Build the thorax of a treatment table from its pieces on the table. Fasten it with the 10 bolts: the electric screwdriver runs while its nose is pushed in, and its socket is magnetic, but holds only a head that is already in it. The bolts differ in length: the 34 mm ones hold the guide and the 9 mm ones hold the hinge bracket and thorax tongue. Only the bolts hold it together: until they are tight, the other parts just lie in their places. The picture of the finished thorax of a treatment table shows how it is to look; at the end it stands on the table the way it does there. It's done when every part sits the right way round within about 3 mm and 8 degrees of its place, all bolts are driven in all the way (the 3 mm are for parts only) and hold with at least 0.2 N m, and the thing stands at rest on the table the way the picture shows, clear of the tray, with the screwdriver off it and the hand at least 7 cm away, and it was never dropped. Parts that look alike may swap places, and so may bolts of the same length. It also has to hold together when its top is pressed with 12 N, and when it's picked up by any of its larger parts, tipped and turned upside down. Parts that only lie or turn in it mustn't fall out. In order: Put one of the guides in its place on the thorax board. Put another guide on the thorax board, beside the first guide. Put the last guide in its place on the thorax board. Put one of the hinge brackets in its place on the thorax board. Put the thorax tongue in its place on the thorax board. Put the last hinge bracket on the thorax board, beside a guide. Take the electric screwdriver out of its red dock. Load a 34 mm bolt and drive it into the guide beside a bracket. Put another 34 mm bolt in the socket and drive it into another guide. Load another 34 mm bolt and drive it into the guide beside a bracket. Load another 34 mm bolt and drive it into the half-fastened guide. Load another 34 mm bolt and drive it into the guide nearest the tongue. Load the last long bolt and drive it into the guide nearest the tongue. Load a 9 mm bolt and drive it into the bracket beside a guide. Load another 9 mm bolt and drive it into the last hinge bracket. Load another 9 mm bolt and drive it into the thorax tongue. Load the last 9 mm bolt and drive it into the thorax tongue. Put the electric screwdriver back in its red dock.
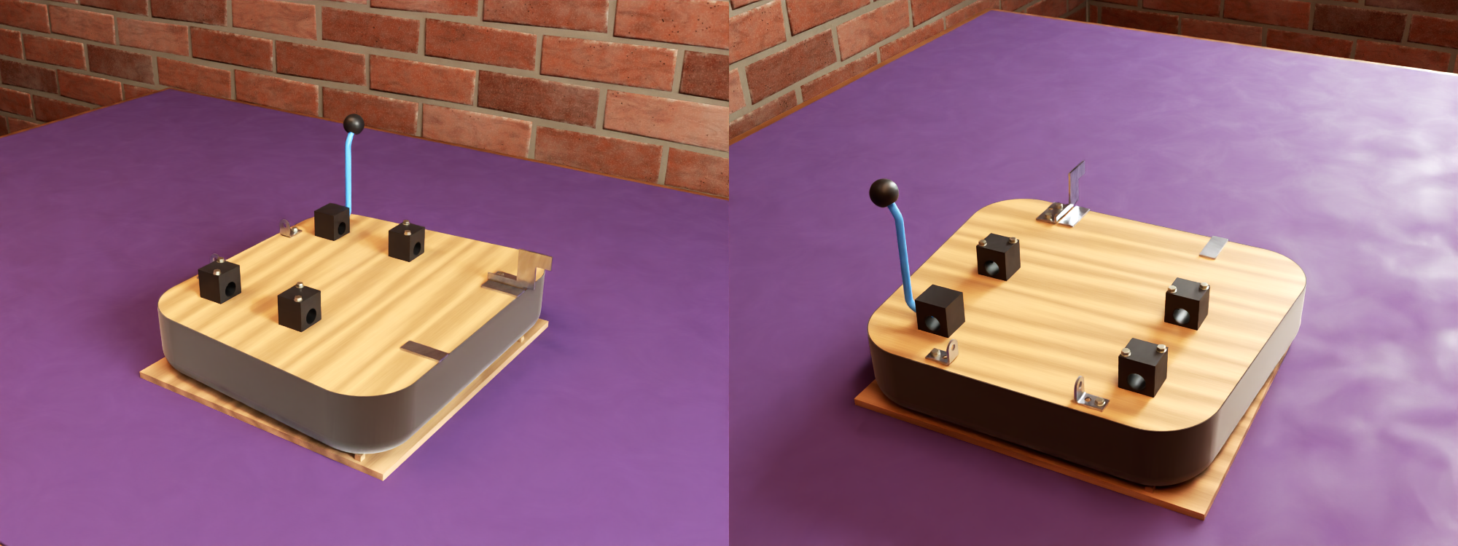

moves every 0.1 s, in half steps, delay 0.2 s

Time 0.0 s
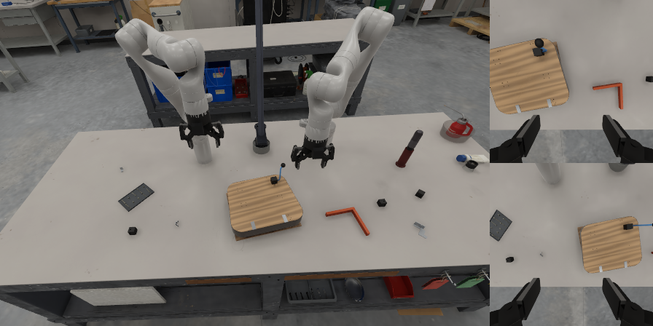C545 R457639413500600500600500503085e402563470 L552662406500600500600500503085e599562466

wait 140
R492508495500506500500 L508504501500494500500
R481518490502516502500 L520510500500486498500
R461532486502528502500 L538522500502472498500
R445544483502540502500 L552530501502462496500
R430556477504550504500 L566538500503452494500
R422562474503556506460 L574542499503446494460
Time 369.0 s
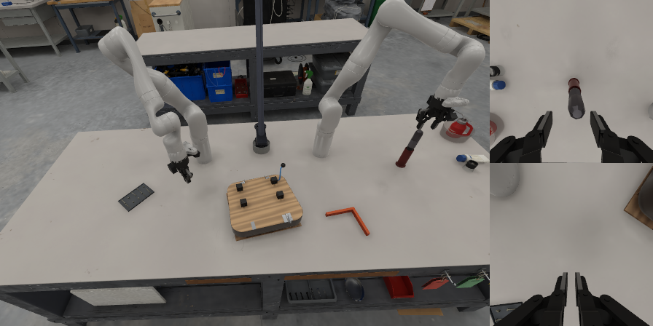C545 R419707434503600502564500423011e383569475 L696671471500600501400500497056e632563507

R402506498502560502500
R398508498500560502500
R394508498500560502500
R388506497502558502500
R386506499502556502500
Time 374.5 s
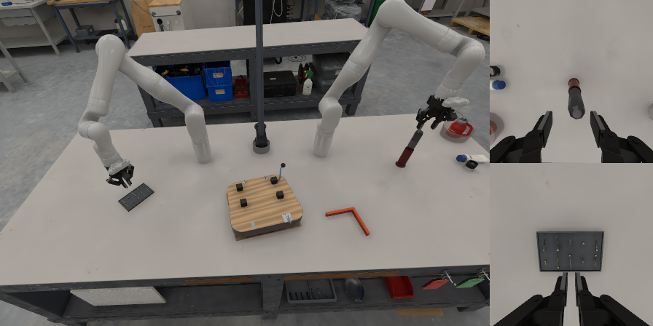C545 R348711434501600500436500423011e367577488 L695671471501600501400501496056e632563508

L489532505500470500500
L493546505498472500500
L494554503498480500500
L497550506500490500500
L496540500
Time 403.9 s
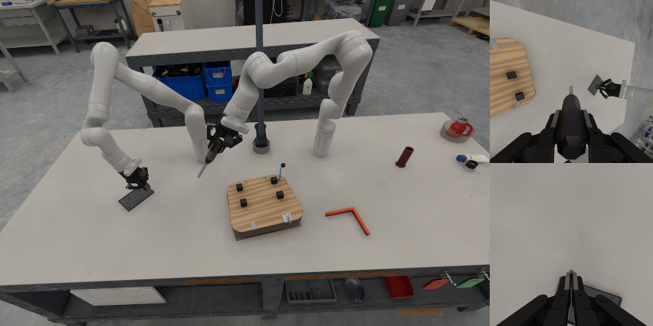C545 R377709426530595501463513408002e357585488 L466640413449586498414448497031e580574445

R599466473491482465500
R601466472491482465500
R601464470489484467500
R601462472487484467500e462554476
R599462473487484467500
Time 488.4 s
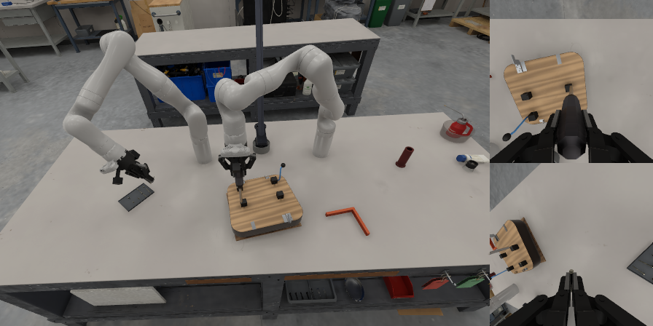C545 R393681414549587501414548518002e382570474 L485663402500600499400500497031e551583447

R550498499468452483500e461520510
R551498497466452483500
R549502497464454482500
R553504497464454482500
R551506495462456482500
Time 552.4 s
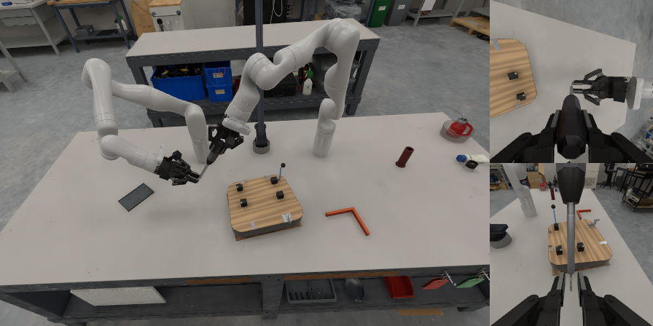C545 R440679412582557503503500400011e350596475 L467642412449586497414449497031e573567459

R498500500
R488496499
R472492499
R452494501506506503500
R439498504516512506500
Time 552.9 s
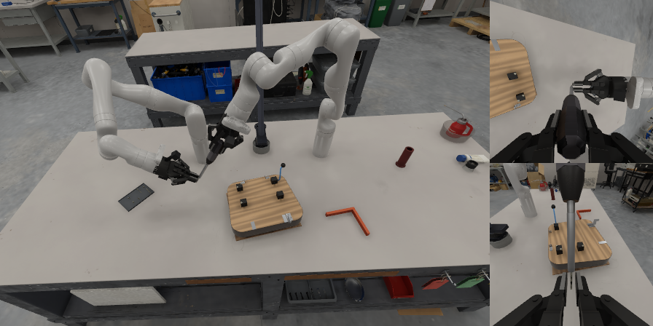C545 R438678411582557502503500400012e350596475 L466641413449586497414449497031e573567459

R441508506529520509500 L510500497501500494500
R451518511539528512500 L523504494500500484500
R461524512543534514500 L539512488501500472500
R465522513543534516503 L554518485502500462500
R466520515541534516500 L566524482502500456500
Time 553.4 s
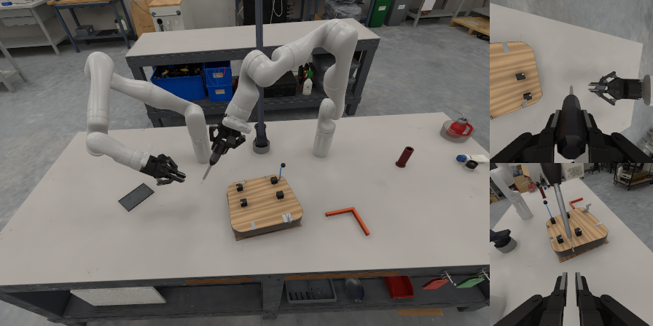C545 R424680413578562502484522404012e353591479 L470642412456590497411455497031e571568459

R466520515537534514500 L570524483500500454500
R464522515537536514495 L568526485500500456500
R462522514539538516500 L554530487502500464500e449526491
R460520514538540518500 L535534491500500476500
R460522516536542518500 L516530498501500488500
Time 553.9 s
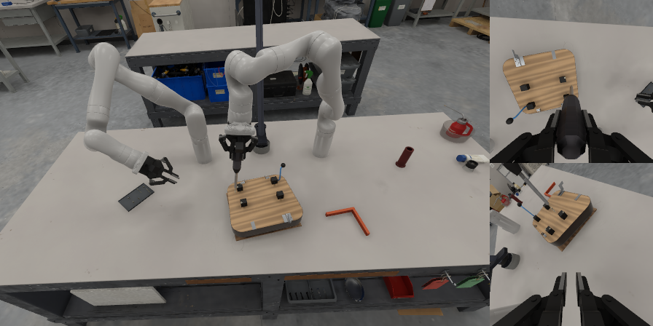C545 R415686417570571502451550428010e362582479 L487648407492600498400492497031e558574454

R460522516537544516500 L506520503
R460524514537546516500
R460524514534546517500
R458524516532546517500
R458522518530548517500
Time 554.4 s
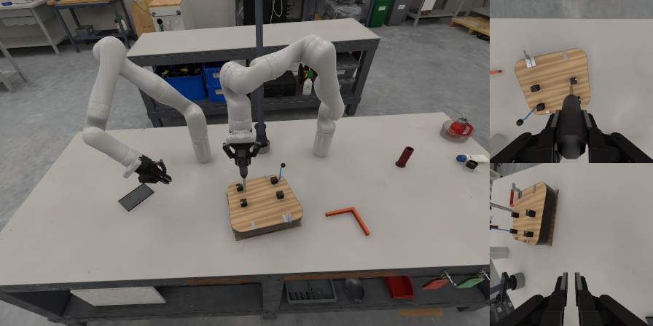C545 R404692421560580502423558473011e372576477 L490653407500600499400500497031e554577454

R458522516530548517500
R458522514529548517500
R458524514528550517500
R456524516527552517500
R458522514525552516500
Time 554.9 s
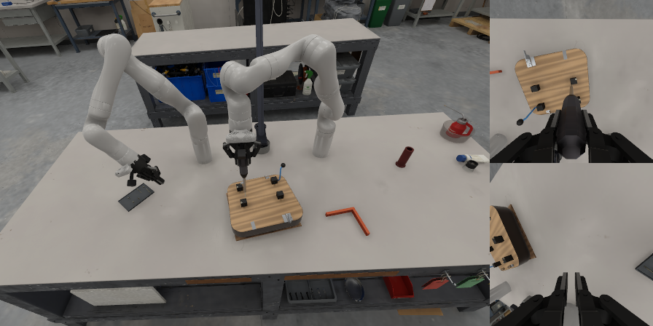C545 R394697425550587501415548520011e379572474 L490653407500600499400500497031e554576454

R458520514523552516500
R459520512523552516500
R456520514521552516500
R458520514521552516500
R458522514519554516500e511498489
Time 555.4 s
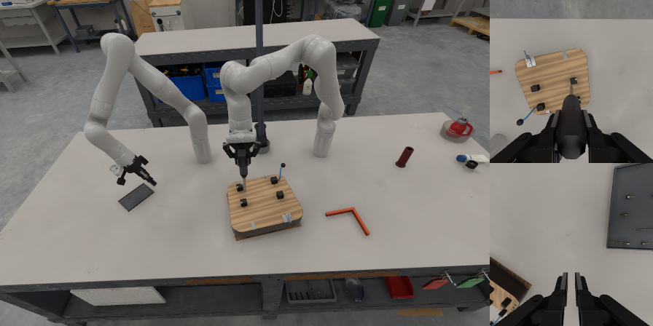C545 R382704429536593500435525572011e384570471 L490653407500600499400500497031e554576454

R458524516517554516500
R458524518515556515500
R460522514513556515500
R460522514512556517500
R460524514510556517500
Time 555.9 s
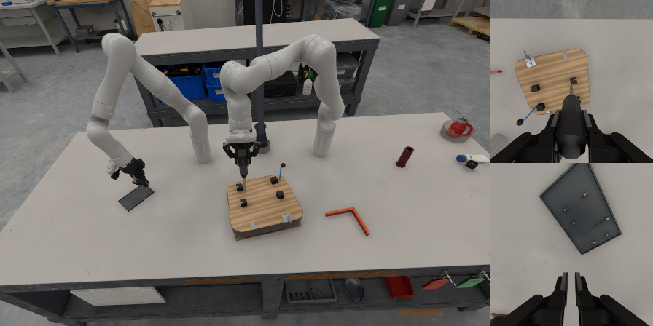C545 R371710434524597500477506597011e387570467 L490653407500600499400500497031e554576454

R460522514509556515500
R458520514509556515500
R458518514506556517500
R462522516505554515500
R466522515503548512500
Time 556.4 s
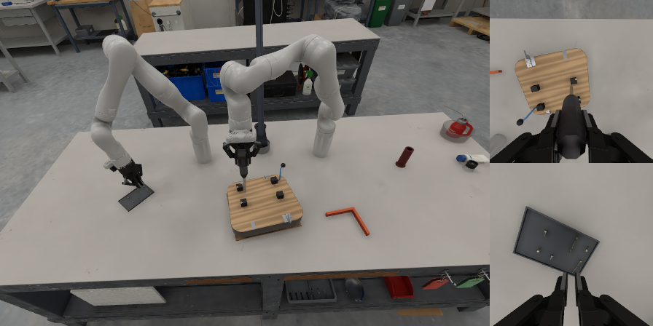C545 R360716437510600500529497596011e389571461 L490653407500600499400500497031e554576454

R471522511501540512500
R479522508501528508500
R487522505502514504500
R494516501
R500508500
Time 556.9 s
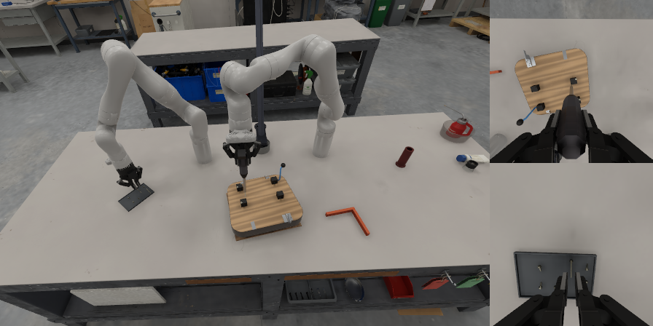C545 R353721440501600500560500580011e389573456 L490653407500600499400500497031e554576454

hold
R500500500
hold
hold
hold
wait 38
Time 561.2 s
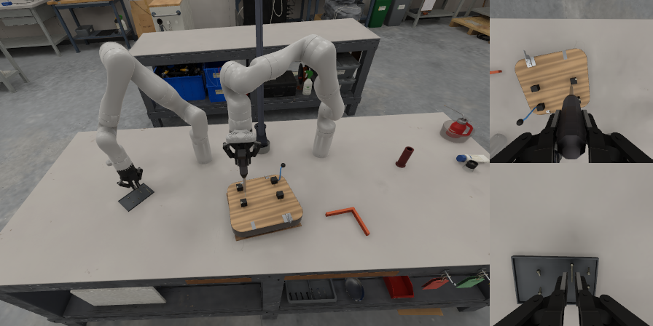C545 R353723440500600500561500579011e388575454 L490653407500600499400500497031e554576454

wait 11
R500504500 L500500500
R502512498 L500506498
R504518498 L500512498
R502518498 L502514498500500498500
R502516498 L502510498
R502514498
R502510500
